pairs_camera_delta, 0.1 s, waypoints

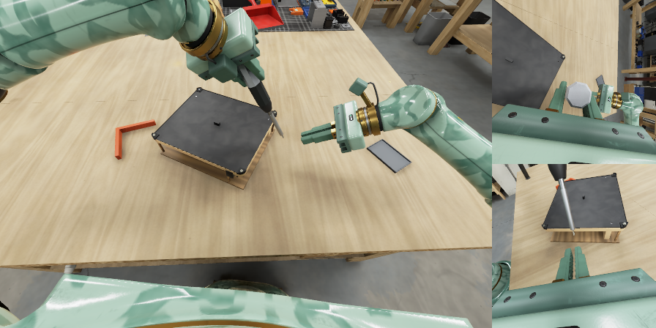R 156 -68 487, -80 19 56, 18 -83 53, 6. L 10 -175 382, 51 6 86, 86 -13 -50, 28. Base. Camera 1275, 0 -55 -84

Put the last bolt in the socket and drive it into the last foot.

R: position x=+19 y=-3 z=-12 rotation rx=-0.4 ry=+0.0 rz=+0.0 grip=+2 | L: position x=-25 y=-24 z=+8 rotation rx=-0.5 ry=-0.2 rz=-0.4 grip=-28 | base forward=+0 left=+0 turn_left=+0.0
